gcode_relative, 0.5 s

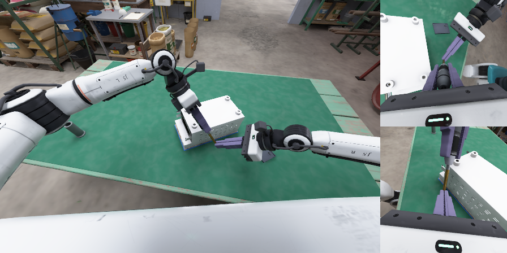R 390 -140 110, 31 67 -67, 90 -43 -1, 2. L 423 -76 202, -24 -49 -84, -89 -23 39, 30. Base. Camera 143 -4 594, 58 -3 -81, -5 -100 0

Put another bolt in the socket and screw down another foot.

T1 G91 G1 X0.0 Y0.0 Z0.0 A0.0 B0.0 C0.0 S19.5
T2 G91 G1 X0.8 Y2.5 Z4.6 A0.0 B0.0 C0.0 S0.0
